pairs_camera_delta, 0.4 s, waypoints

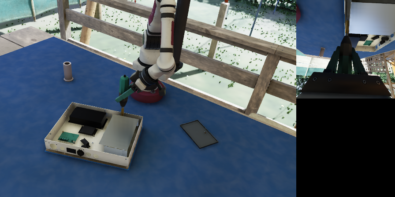R -108 -9 1058, -71 45 54, -26 55 -79, 34. Camera 768, 9 -81 -58

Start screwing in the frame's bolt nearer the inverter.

position x=+0 y=+1 z=+1 rotation rx=+0.0 ry=+0.0 rz=+0.1 grip=-34
